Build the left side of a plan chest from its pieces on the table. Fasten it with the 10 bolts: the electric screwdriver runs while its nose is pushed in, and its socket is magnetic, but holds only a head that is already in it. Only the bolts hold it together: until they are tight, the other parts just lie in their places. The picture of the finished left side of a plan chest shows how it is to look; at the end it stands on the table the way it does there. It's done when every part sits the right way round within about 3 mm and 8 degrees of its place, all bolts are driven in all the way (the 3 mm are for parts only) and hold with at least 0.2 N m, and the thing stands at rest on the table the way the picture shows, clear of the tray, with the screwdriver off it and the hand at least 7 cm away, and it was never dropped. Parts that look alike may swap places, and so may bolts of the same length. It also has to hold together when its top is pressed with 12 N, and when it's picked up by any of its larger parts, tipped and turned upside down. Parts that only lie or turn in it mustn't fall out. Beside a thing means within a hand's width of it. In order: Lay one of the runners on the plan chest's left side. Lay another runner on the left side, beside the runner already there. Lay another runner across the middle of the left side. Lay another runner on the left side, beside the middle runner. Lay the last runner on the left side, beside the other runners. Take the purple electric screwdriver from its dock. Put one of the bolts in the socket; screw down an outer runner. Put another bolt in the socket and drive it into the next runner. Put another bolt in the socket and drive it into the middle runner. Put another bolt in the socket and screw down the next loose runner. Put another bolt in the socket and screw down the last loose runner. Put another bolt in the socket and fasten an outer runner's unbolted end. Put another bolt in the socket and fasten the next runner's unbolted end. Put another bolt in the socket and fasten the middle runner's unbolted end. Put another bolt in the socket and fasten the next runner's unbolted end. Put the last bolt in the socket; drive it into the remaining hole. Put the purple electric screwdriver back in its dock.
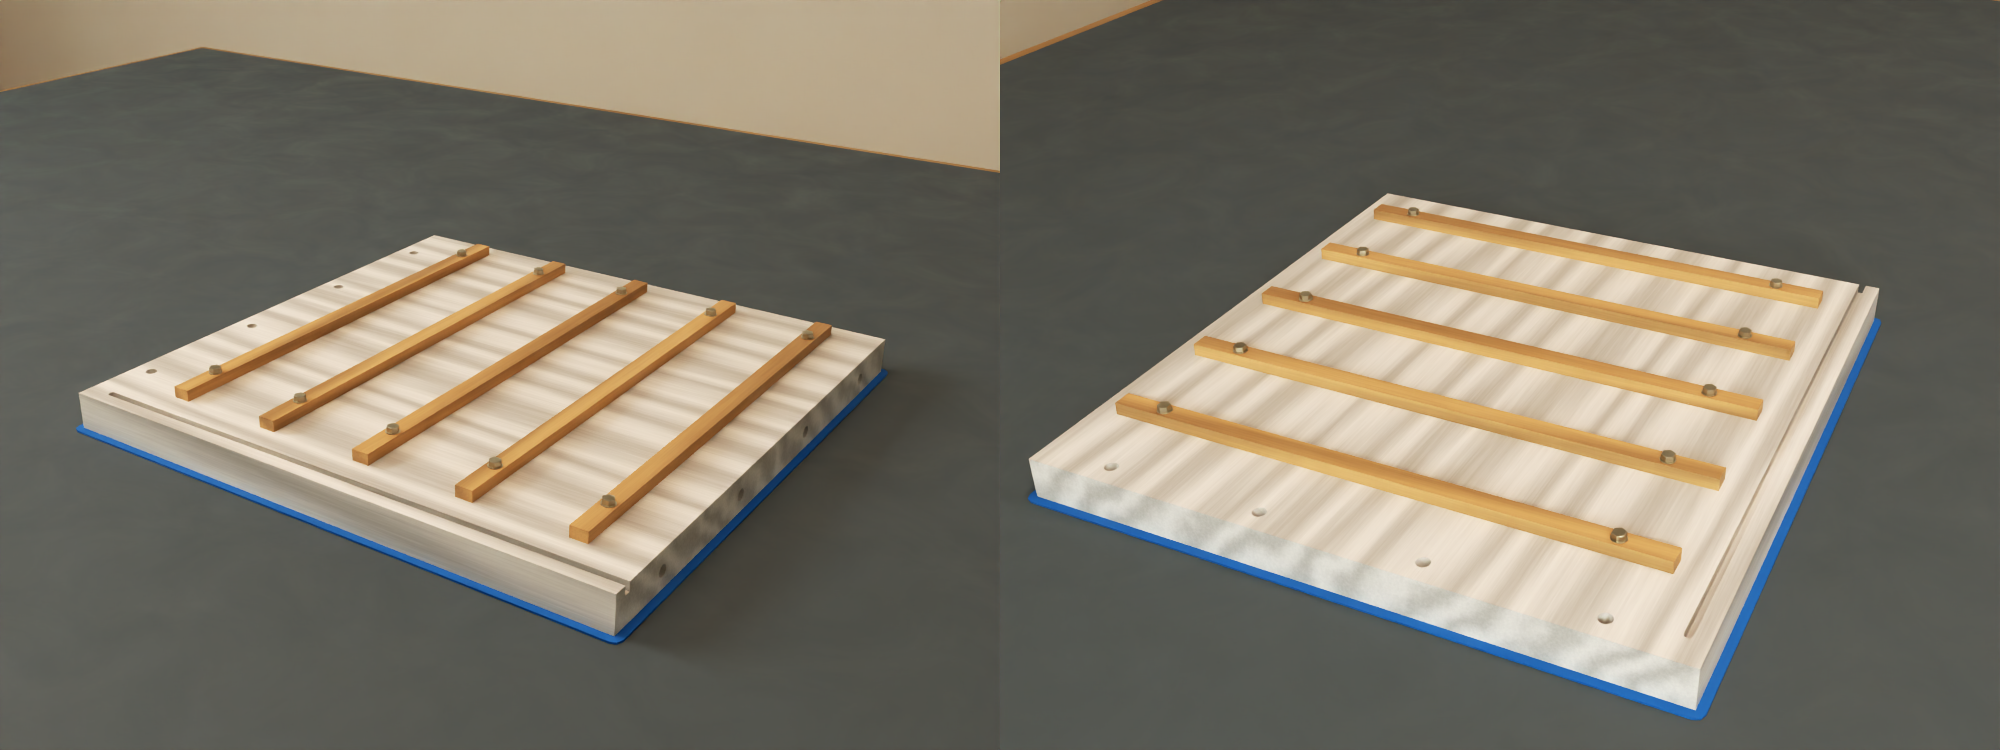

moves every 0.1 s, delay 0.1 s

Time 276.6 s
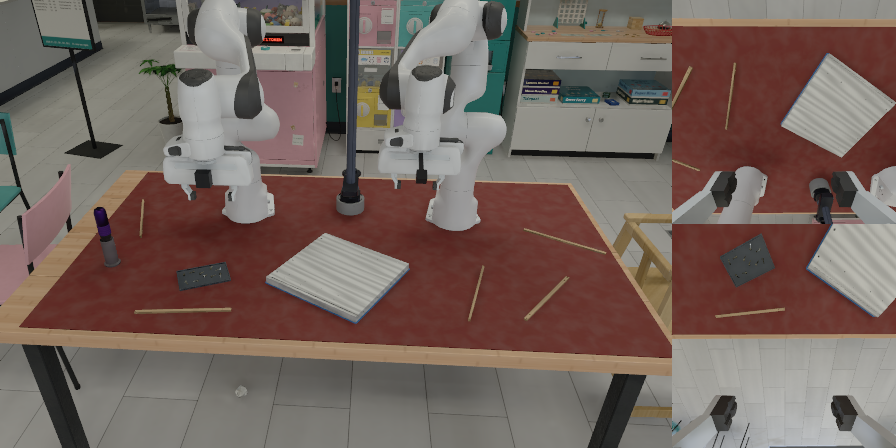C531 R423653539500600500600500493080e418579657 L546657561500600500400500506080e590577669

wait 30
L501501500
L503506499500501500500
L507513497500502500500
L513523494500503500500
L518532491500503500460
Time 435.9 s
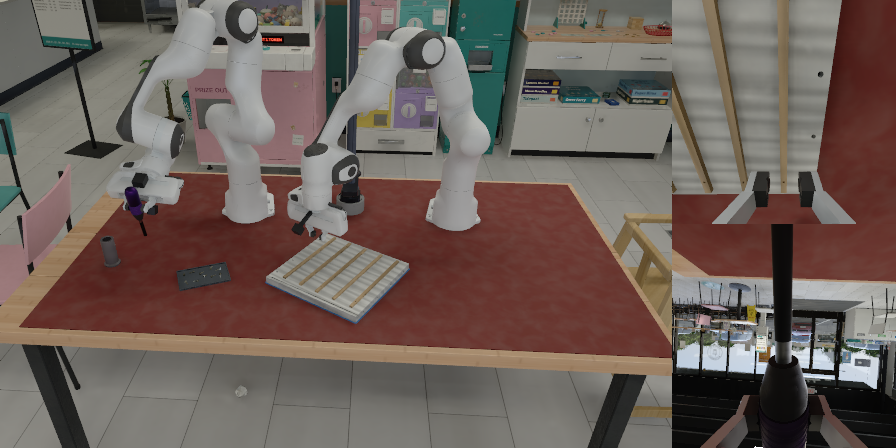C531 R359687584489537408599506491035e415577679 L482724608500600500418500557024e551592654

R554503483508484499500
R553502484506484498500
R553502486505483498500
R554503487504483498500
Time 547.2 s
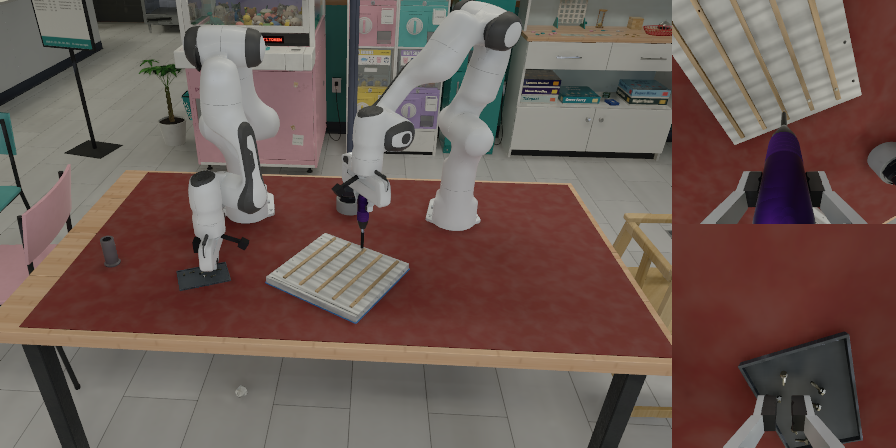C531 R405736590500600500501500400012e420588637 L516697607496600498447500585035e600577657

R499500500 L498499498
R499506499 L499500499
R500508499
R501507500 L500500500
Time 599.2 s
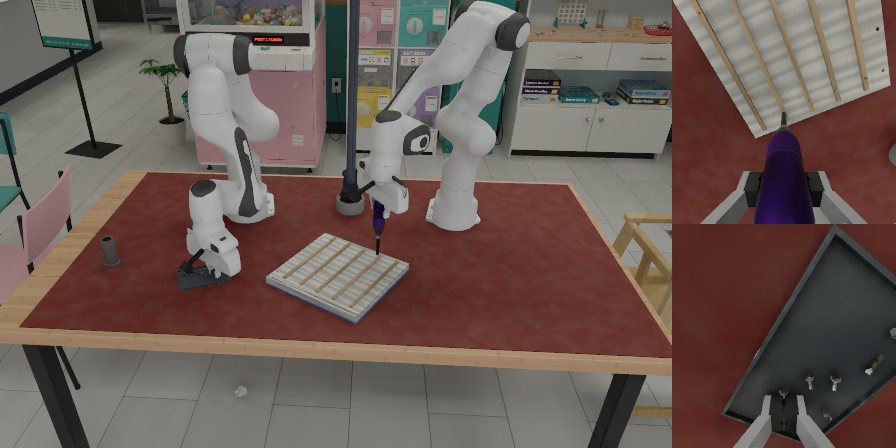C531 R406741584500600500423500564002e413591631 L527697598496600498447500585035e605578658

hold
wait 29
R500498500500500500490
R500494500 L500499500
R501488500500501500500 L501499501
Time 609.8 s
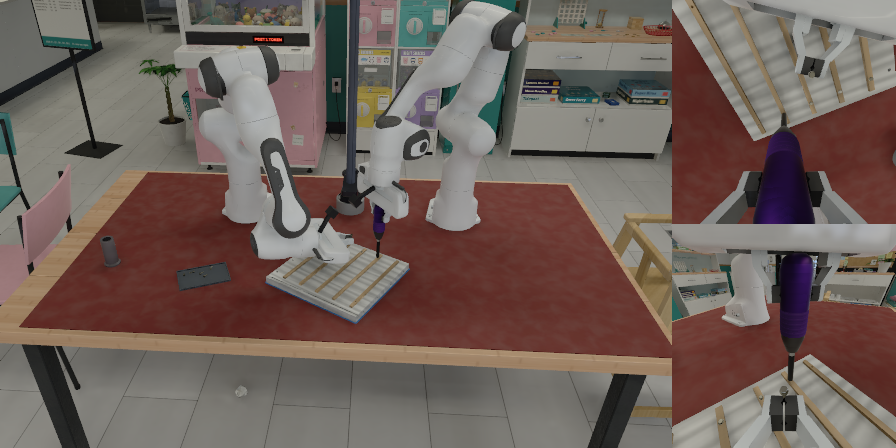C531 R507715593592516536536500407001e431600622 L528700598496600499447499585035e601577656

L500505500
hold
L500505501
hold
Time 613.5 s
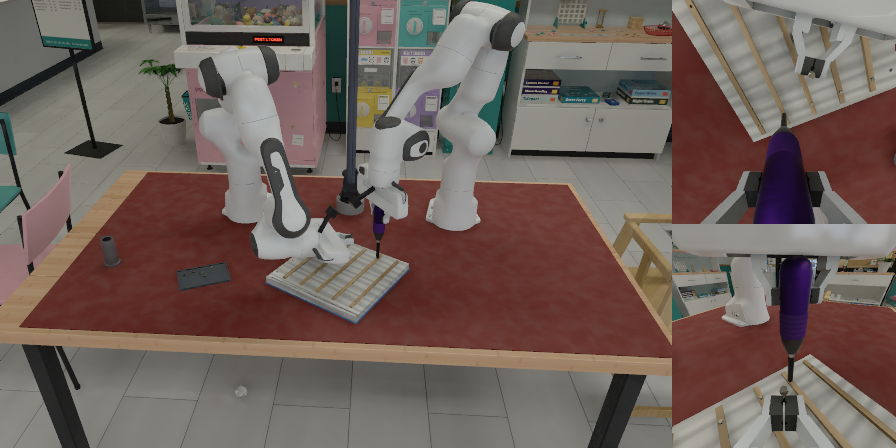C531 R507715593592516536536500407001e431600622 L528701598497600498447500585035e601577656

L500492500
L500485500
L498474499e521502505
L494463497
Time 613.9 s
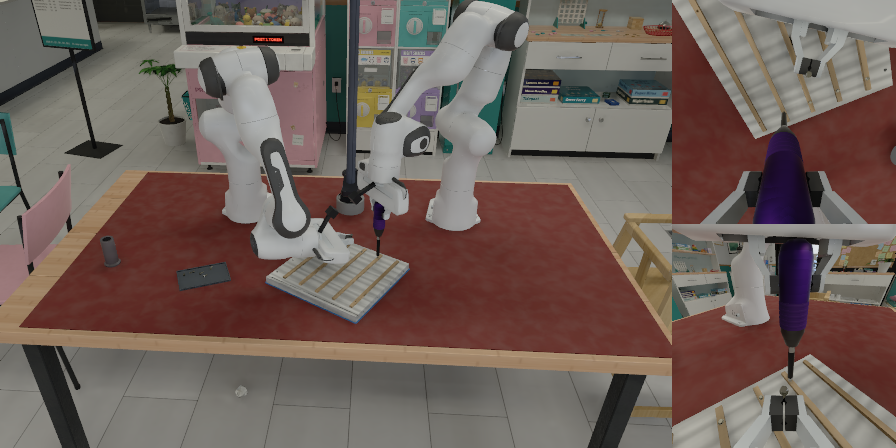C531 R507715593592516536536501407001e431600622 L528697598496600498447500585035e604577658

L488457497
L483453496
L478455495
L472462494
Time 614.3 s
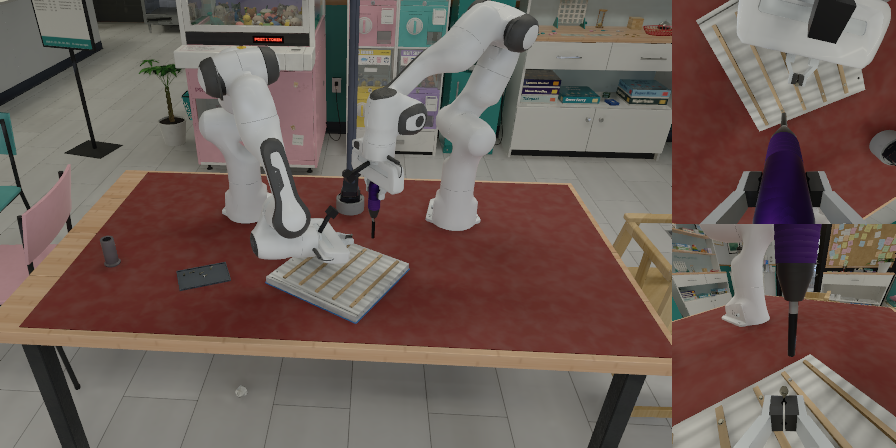C531 R507715593592516536536501407001e431600622 L522679597496600498447500585035e612578661

L469474494
L470488494
L477498494
L487504496
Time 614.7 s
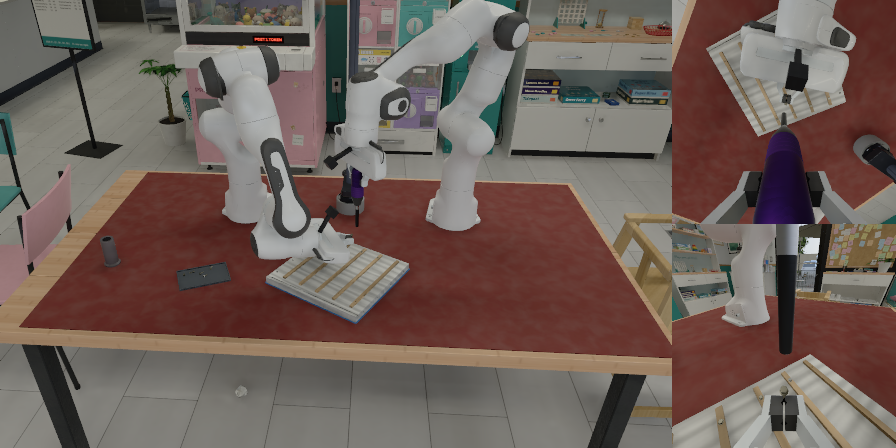C531 R507715593592516536536501407001e431600622 L510670594497600498447500585035e605578659

L494505498
L498504500
hold
hold
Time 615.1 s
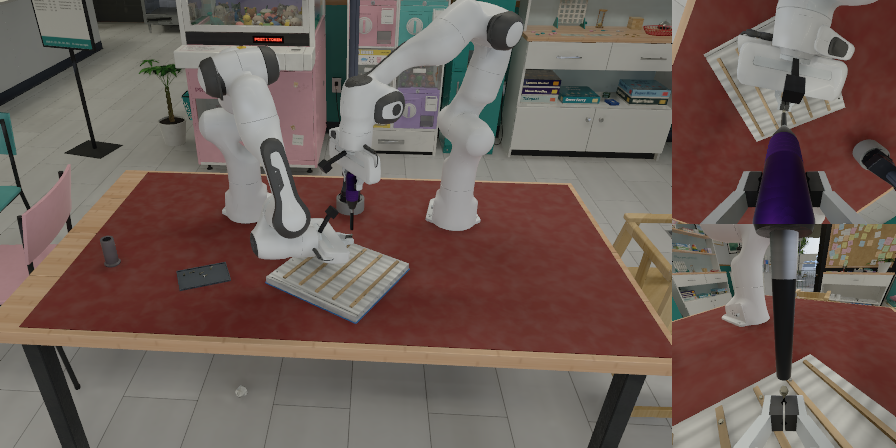C531 R507715593592516535536501407001e431600622 L507672594497600498447500585035e601577658

hold
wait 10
L500501500
L500506500
L500508500
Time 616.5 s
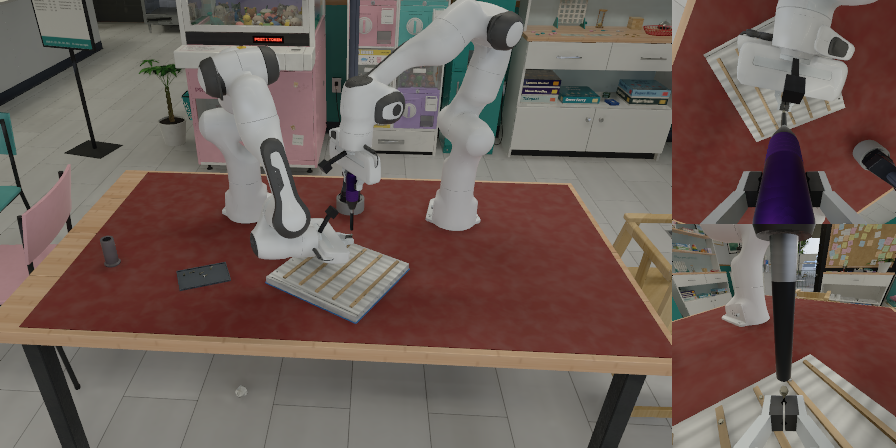C531 R507715593592516536536501407001e431600622 L507673594496600498447500585035e601577658

L500506500
R500499500 L500503500
L500503500
L500502500
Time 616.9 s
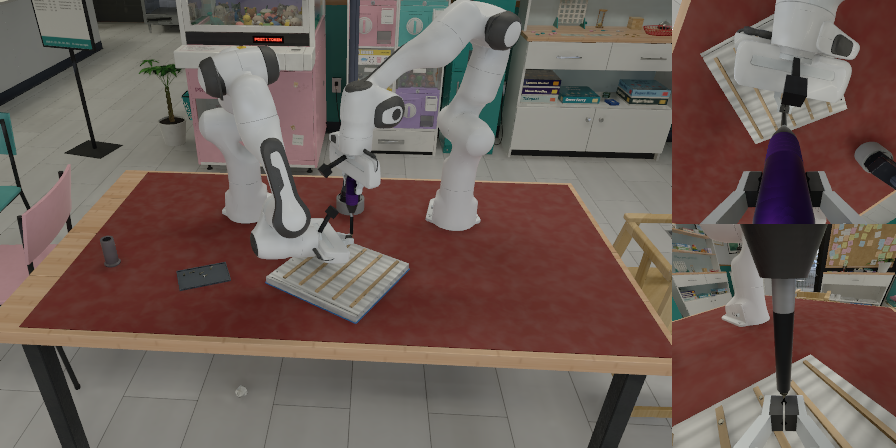C531 R507715593592516536536500407001e431600622 L507675594496600498447500585035e599577657

L501502500
hold
hold
hold
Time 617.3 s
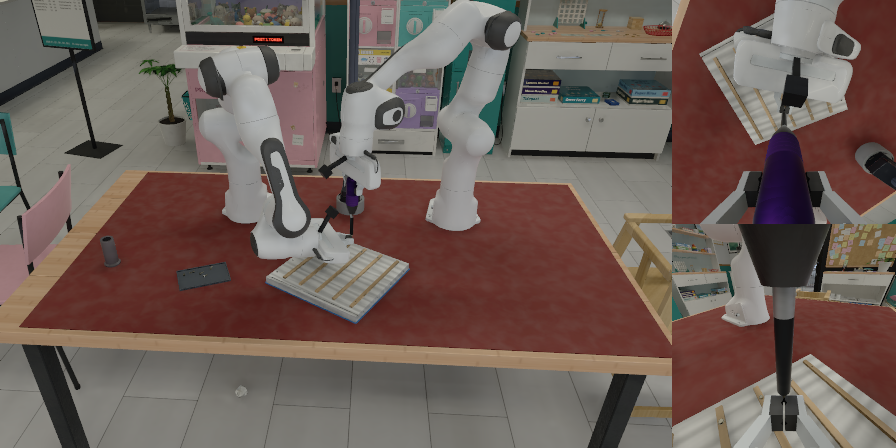C531 R507715594592516536536501407001e431600622 L508676594496600498447500585035e599577657

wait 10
L500500500500505500500
L501499500500512500500
L501498501500517500500
L500499501500518499500
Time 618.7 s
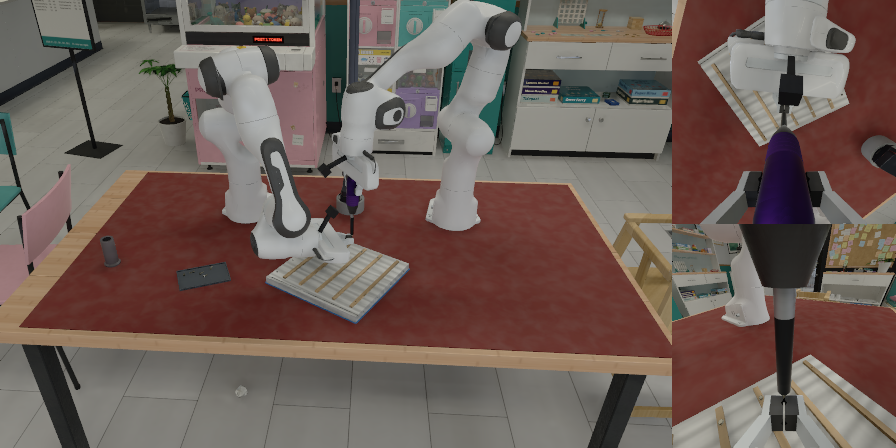C531 R507715594592516536536500407001e431600622 L508676594496600498458500591035e599577657

L499499500500518499500e501501495
L499499499501518500500
L499499498501518500500
L499499499500518500500
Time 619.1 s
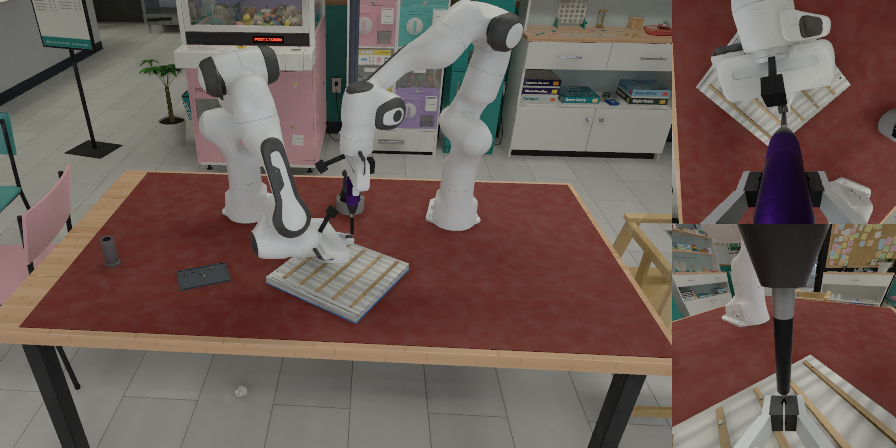C531 R507715594592516536536500407001e431600622 L508676593496600500484500599035e600577656

L501499499500518500500
L501499500500518500500
L500500500500517500500
L499500500500517500500
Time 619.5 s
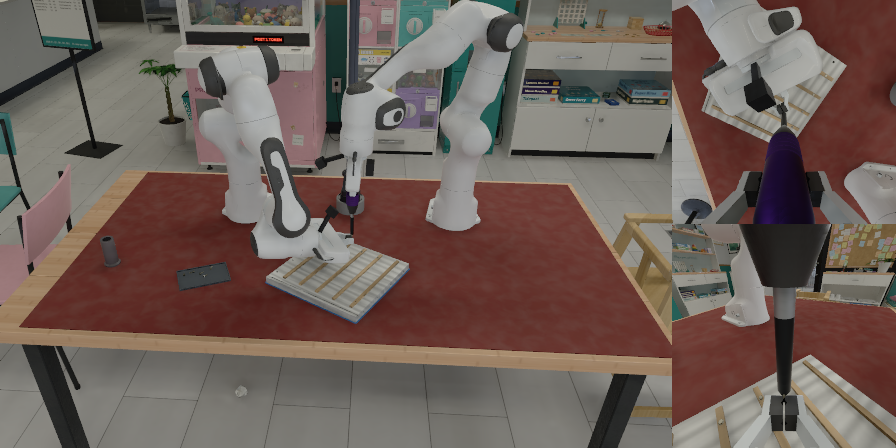C531 R507715593592516536536500407001e431600622 L508676593496600501512500599035e600578655

L500499500500518500500
L500499500500518500500
L499499500500518500500
L499499499500518499500
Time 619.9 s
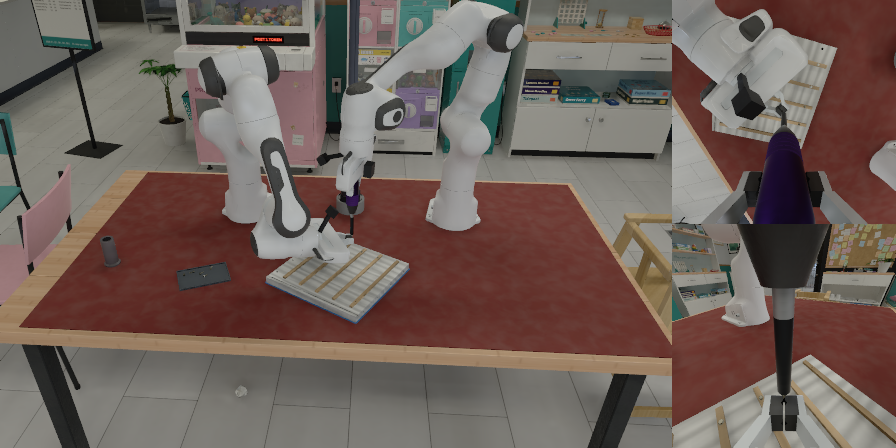C531 R507715593592516536536501407001e431600622 L507676593496600502538500592035e600578655

L499499500500518500500
L500500499501518500500
L500500500500511500500
L500501500500499500500
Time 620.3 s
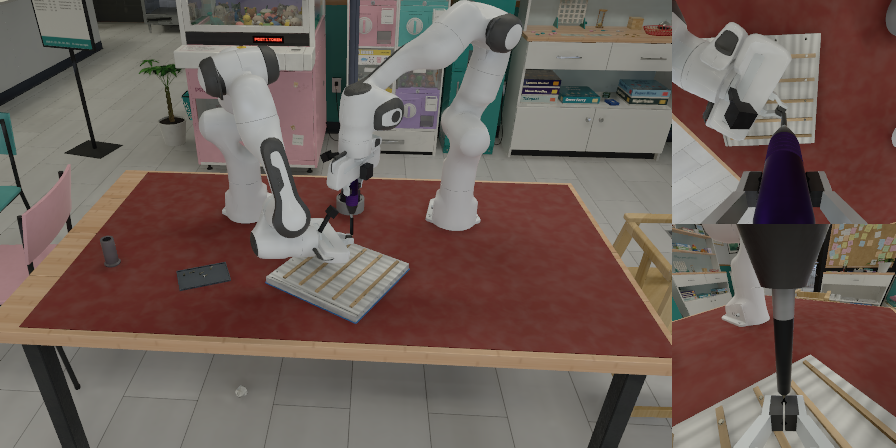C531 R507715593592516535536501407001e431600622 L507676593497600503562499579035e599578654

L500501500500494500500
hold
hold
hold
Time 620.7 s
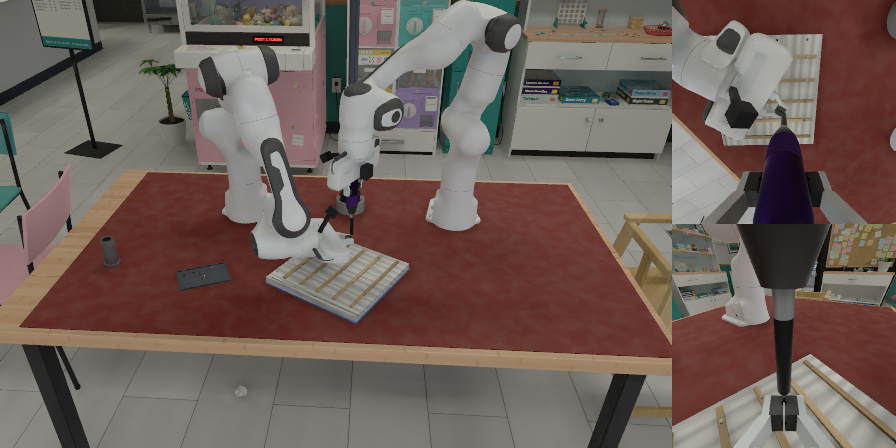C531 R507715593592516536536501407001e431600622 L507676593497600503558499582035e599578654

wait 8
L500500500500499500500
L501499500500492500500
L501499500500485500500
L501499501500483500500
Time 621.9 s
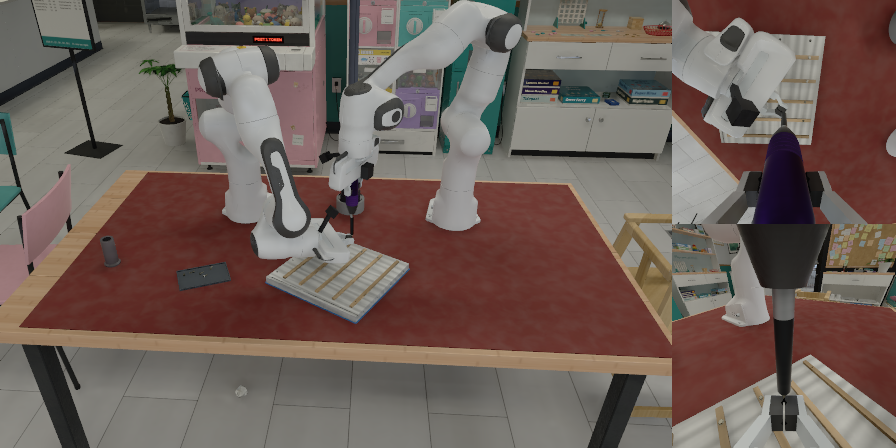C531 R507715594592516536536500407001e431600622 L507676593497600503551499586035e599578654

L500499501500483500500
L499499501500483500500
L499499500500483500500
L499499500500483500500
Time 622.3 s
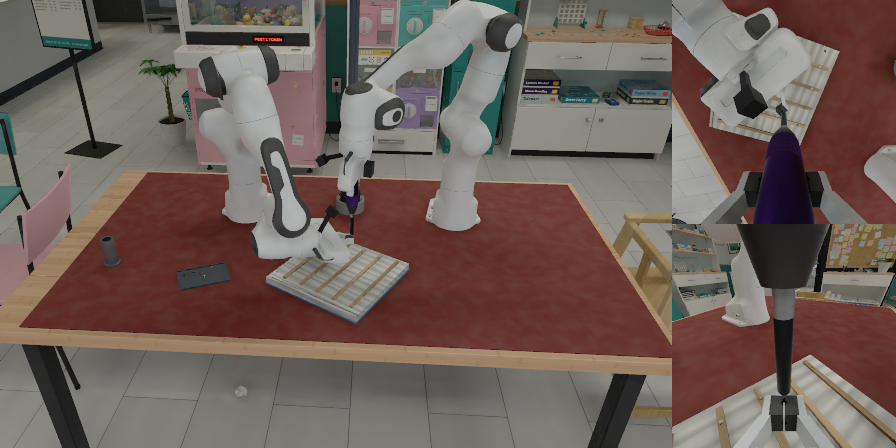C531 R507715594592516536536500407001e431600622 L507676593496600501527500596035e599578655

L500499500500483500500e502500498
L501499500500483500500
L501499500500484501500
L500499501500484500500
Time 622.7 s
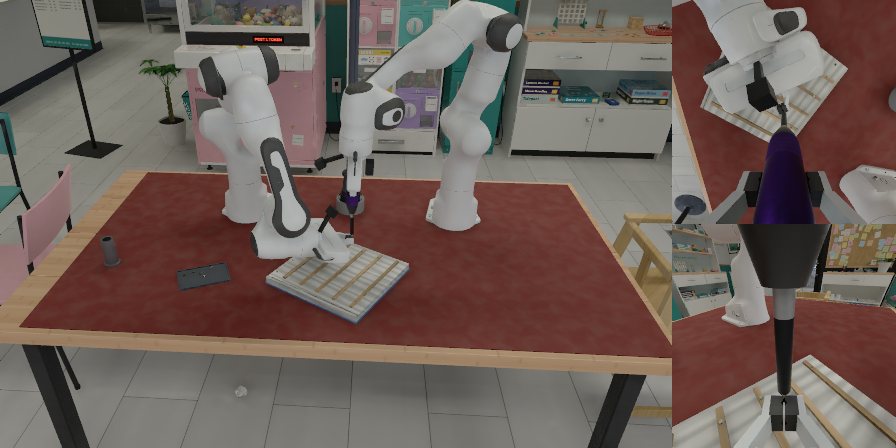C531 R507715593592516536536500407001e431600622 L507676593496600500501500600035e600578655

L499499501500483500500
L499500501500483500500
L500500500500483500500
L500500500500484500500
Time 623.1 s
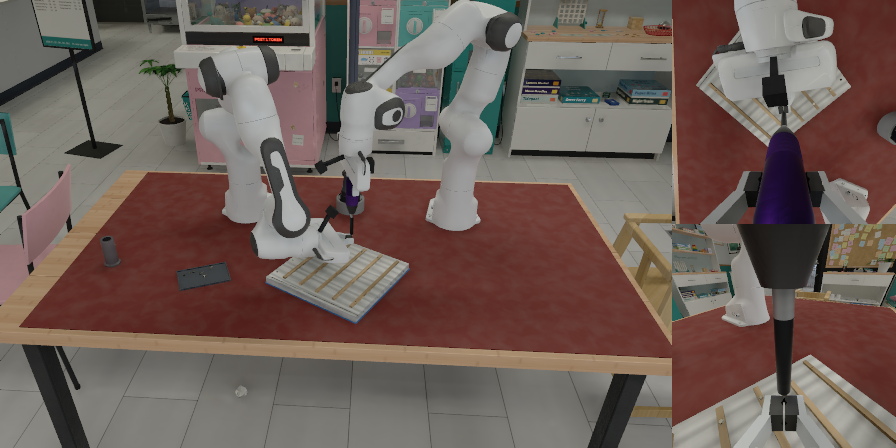C531 R507715593592516536536501407001e431600622 L507676593496600499475500597035e599577656

L500500500500484500500
L500500500500483501500
L499500501500485500500
L499500500500495500500
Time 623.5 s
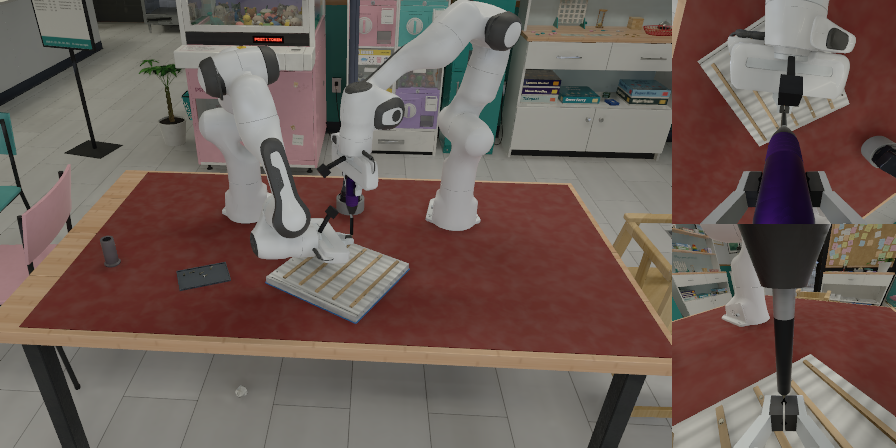C531 R507715593592516536536501407001e431600622 L507676594496600498452500587035e599577657

L500501500500504501500
L500501500500505501500
hold
hold
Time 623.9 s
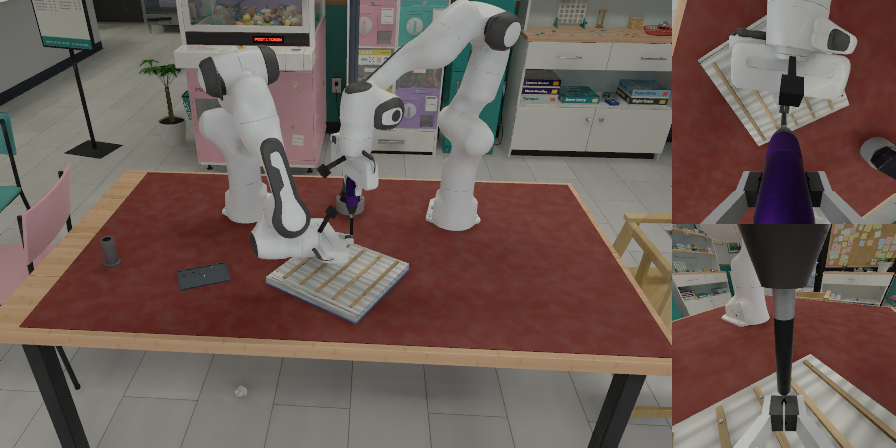C531 R507715593592516535536501407001e431600622 L507676594497600498453500588035e599577657

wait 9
L500498500
L500494499
L500491499
L500489499
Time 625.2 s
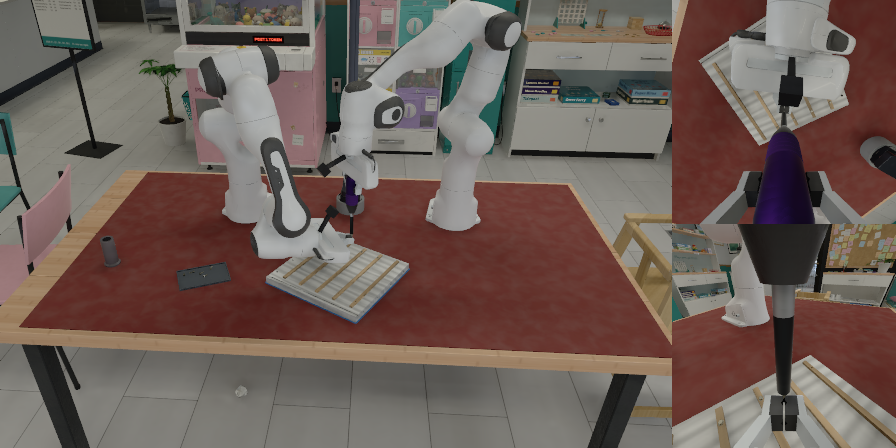C531 R507715593592516536536500407001e431600622 L507675593496600498453500588035e599577657

L500491500
hold
R500501500
hold
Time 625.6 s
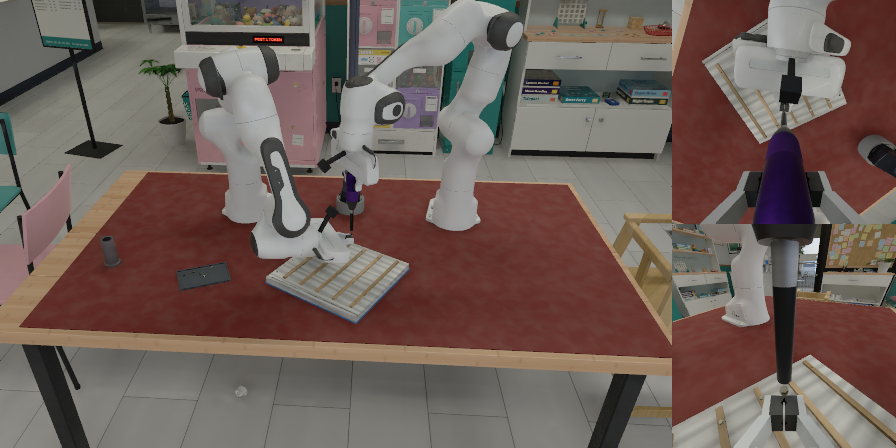C531 R507715593592516536536500407001e431600622 L507672593496600498453500588035e601577657

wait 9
L500500500
L501503500
L501507500
L501506500
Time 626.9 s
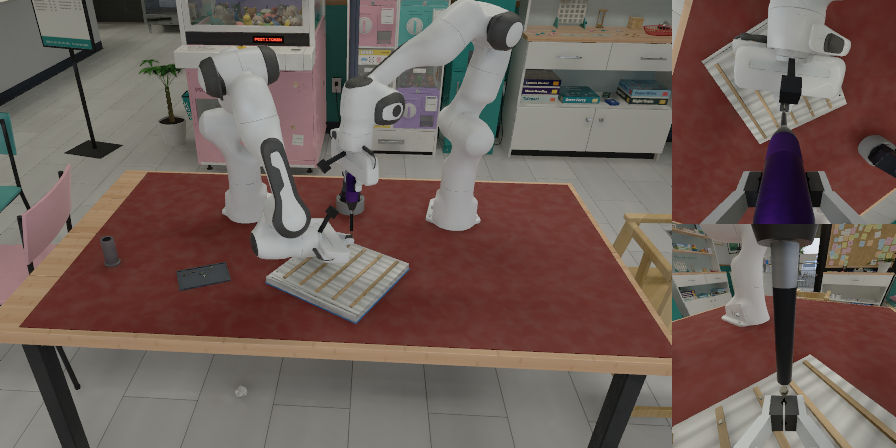C531 R507715593592516536536501407001e431600622 L507673593496600498453500588035e600577657

L500504501
L500502501
L500503501
hold
